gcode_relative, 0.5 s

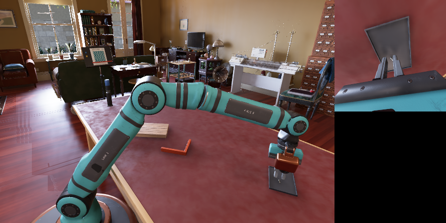R 371 -814 30, -15 1 -99, -6 -100 0, 16. Base. Camera -397 -641 578, 85 36 -38, 39 -92 0

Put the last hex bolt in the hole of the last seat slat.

G91 G1 X4.6 Y5.5 Z4.2 A0.6 B26.8 C15.8 S16.0
